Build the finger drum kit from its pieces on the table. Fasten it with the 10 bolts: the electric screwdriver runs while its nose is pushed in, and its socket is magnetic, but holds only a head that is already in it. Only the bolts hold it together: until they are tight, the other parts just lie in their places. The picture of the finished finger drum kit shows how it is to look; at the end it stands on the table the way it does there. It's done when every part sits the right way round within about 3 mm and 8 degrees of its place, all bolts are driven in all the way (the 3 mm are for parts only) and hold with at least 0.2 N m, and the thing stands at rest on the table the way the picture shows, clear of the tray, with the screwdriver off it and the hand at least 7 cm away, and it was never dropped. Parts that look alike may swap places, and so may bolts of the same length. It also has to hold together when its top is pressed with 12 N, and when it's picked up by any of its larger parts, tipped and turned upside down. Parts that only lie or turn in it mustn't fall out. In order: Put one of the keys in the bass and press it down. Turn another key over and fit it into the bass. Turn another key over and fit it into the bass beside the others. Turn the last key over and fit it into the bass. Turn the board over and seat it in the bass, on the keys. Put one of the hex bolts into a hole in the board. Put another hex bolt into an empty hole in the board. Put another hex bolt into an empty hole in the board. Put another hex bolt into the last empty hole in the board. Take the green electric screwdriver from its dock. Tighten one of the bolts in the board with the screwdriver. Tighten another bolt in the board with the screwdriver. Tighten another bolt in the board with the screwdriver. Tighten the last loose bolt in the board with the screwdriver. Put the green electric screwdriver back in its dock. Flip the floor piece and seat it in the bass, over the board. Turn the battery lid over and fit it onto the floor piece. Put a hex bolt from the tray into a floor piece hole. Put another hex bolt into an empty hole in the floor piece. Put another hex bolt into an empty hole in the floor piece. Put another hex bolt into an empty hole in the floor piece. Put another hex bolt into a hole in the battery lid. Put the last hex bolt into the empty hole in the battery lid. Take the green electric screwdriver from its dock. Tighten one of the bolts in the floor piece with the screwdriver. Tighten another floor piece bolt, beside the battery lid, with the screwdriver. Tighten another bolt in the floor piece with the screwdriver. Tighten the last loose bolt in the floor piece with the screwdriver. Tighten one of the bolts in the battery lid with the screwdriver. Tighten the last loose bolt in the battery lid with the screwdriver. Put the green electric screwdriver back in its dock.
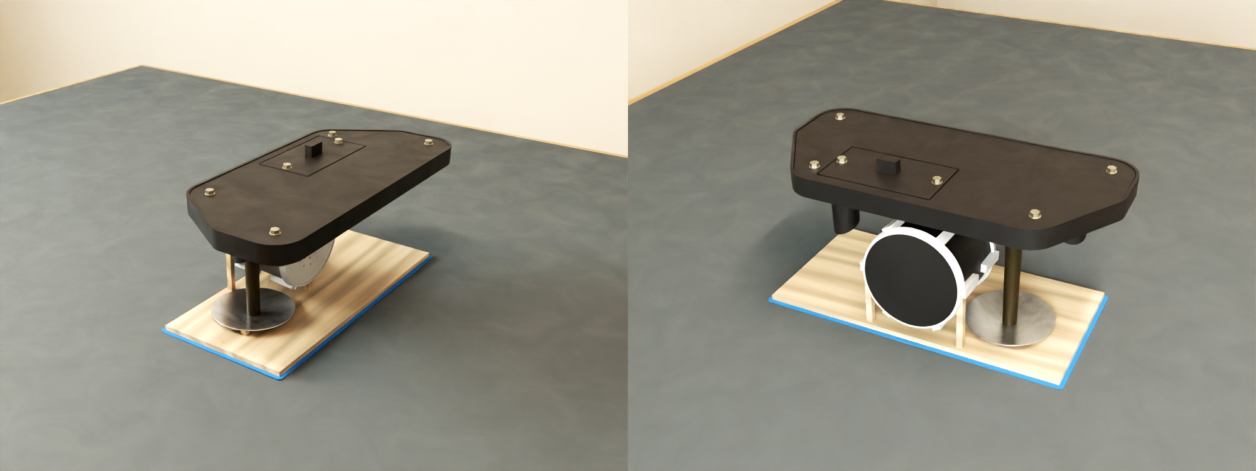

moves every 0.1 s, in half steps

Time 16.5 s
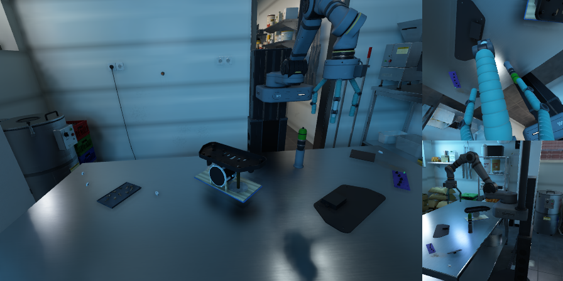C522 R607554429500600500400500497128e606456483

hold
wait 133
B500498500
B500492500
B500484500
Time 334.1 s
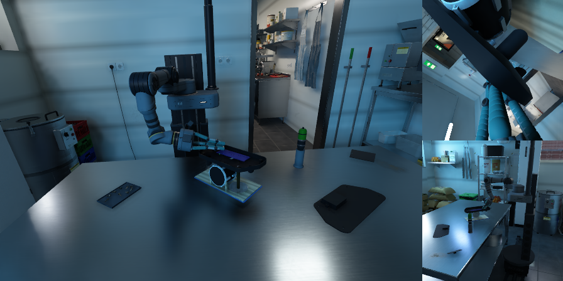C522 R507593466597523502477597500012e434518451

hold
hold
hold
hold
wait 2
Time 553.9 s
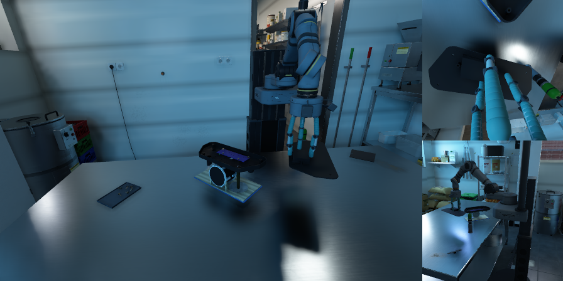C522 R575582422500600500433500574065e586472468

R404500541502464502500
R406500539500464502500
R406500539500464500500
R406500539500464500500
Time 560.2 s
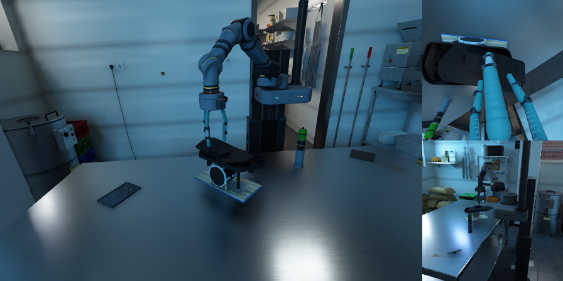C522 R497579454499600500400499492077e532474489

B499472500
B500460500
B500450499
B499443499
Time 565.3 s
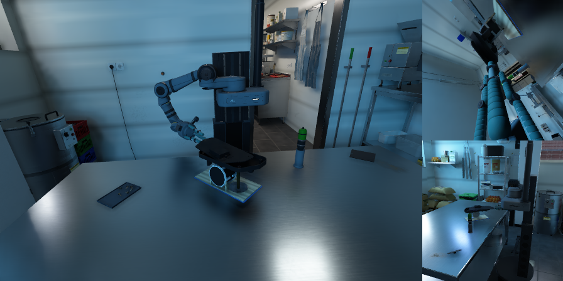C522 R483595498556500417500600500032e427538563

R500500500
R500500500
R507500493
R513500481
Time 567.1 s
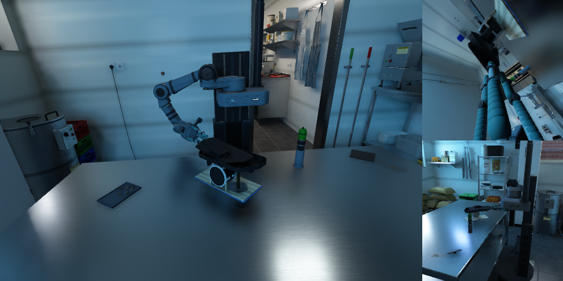C522 R488595491556500417500600500032e427540555

R506500491
R506500491
R507500493
R505502493
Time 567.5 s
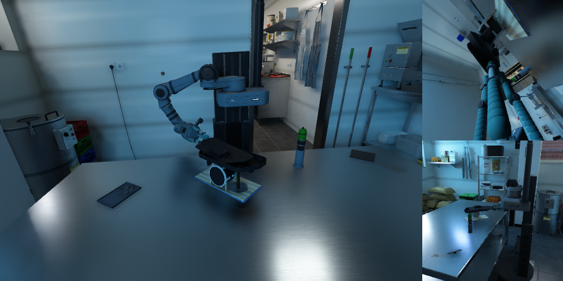C522 R490595489556500417500600500032e428540553

R503502495
hold
hold
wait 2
R500500500500500500484
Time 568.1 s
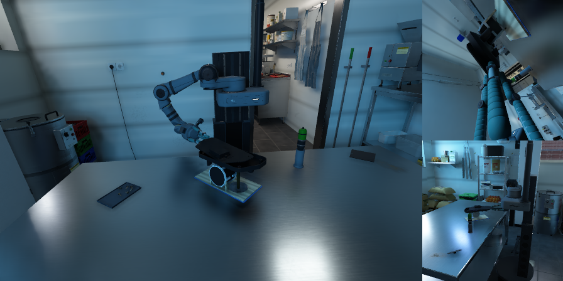C522 R490595489556500417500600500032e428540552

hold
R500498500500500500470
R498498500
R498500502
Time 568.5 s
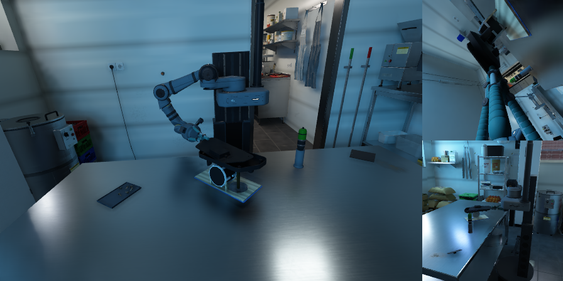C522 R490595489556500417500600500010e428540552

hold
hold
hold
hold
hold
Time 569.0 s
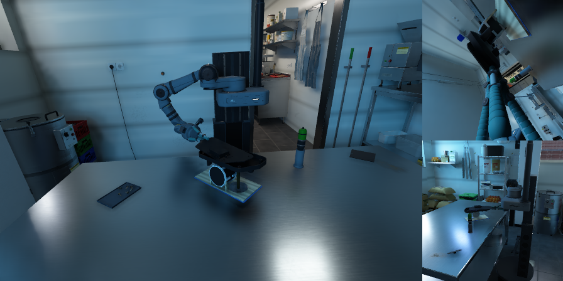C522 R490595489556500417500600499009e428540553

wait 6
R498494500
R498482500
R500464500
R502448500
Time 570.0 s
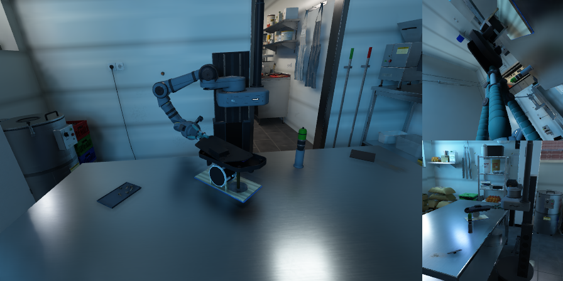C522 R489591489556501417499600501009e427535553

R502436500
R500428500
R500428500
R500434500
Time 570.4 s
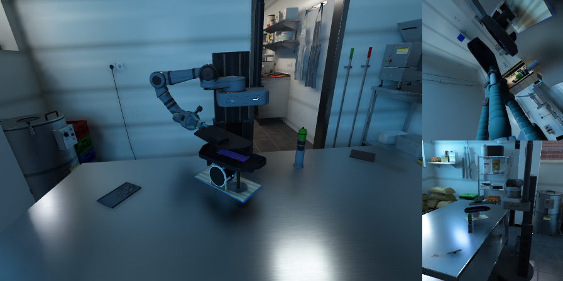C522 R490576489556502417499600501009e425521553

R498454498500498490500
R495478493508498480500
R494492489515498473500
R493494487518498468500
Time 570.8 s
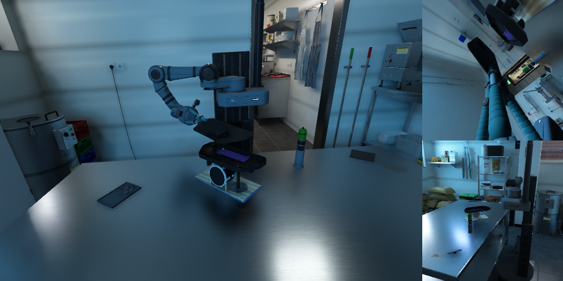C522 R489570487557501418511599509009e425515550

R491494485522498465500
R489494484523498463500
R488494482527498460500
R488494482528498456500
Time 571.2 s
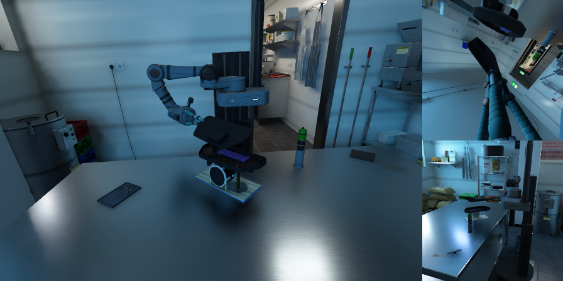C522 R486569484559500419538588528009e425512544

R488494480532496453500
R488494480533496451500
R486496478537496450500
R486496478539498450500
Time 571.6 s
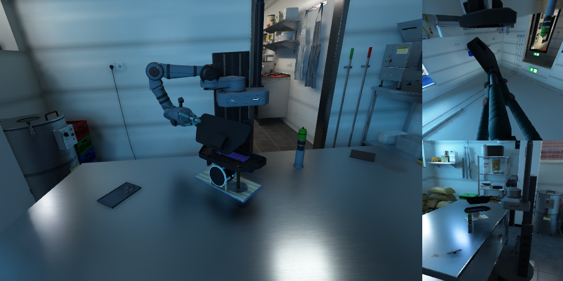C522 R484568479562500421564559550009e425510536

R485496476541498447500
R485496476540496445500
R485498476542496445500
R485498474545496447500
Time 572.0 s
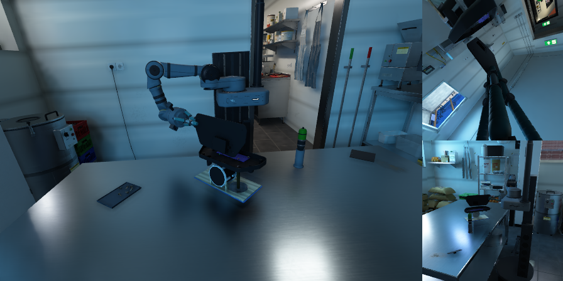C522 R480567474565500424576511564009e427509530

R485498474545496447500
R487500476543496447500
R487502476545498447500
R485504476545498448500
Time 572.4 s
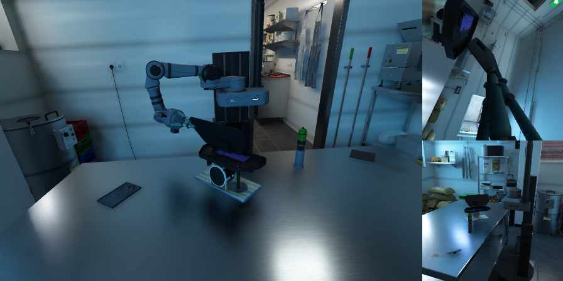C522 R477567469567499426567459562009e428509524

R485504476544496453500
R486502478542496453500
R488504478540498456500
R488504480541498457500
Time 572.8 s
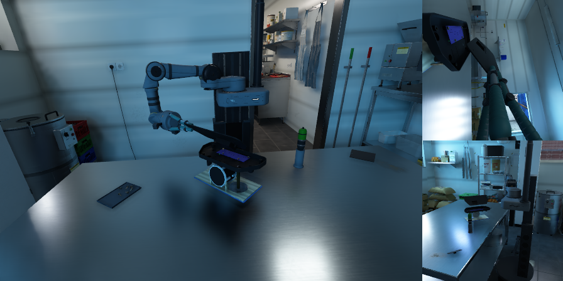C522 R474568464570499428544421543009e429510519

R488504482539498460500
R488504482536498463500
R490504482532498465500
R491504483531498470500
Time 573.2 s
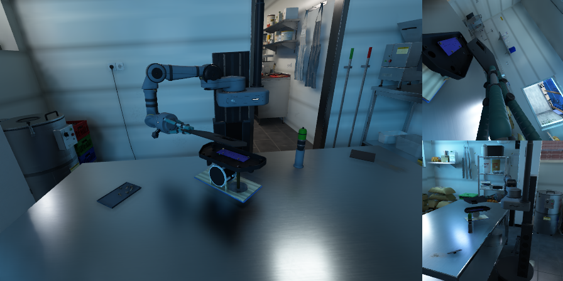C522 R472569460571499430518404519009e431512516

R491504487527498472500
R492504489524498475500
R495514493517500482500
R497534494508500490500
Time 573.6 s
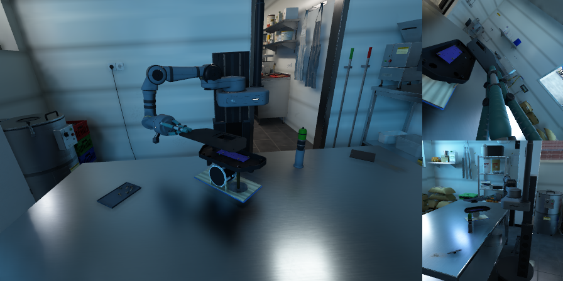C522 R470571457572500431501400501009e431514515

R500552498
R500562500
R500560502
R500552502
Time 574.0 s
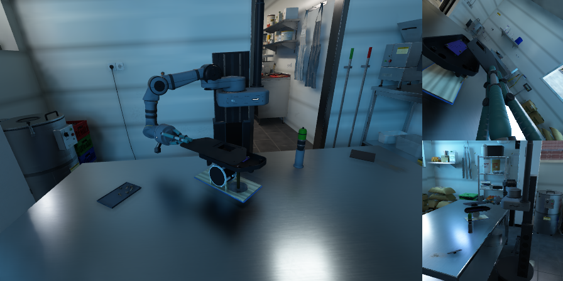C522 R470584457573499432499400501009e432528515

R500540500
R500530500
R502518500
hold
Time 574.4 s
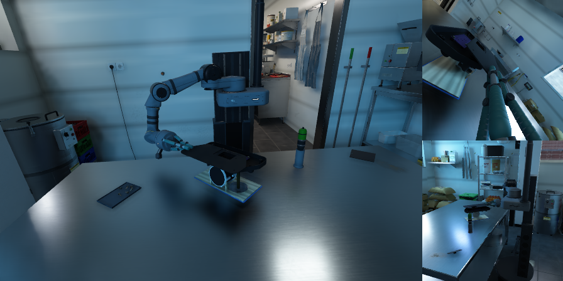C522 R470591457573499431499400500009e433535515

R500500500
hold
hold
hold
R500502500
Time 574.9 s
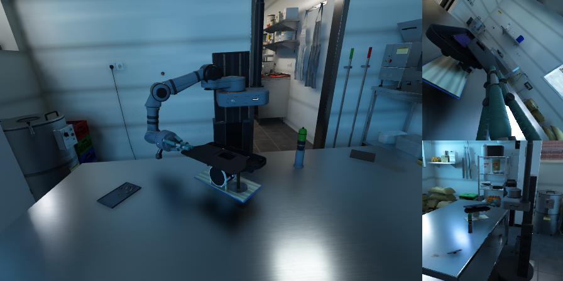C522 R470591457572500431500400500009e433535515

R500504500
R500506500
R500506500
R500506500
